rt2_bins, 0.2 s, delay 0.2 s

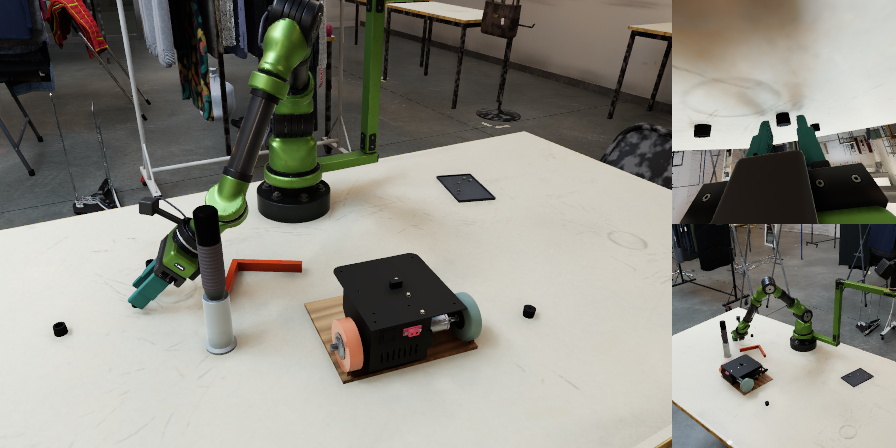R 225 -379 26, -23 -67 -71, 95 -32 0, 34. Camera 999 -427 557, -77 42 -49, 47 88 2

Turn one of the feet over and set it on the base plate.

0 128 128 127 128 128 128 164
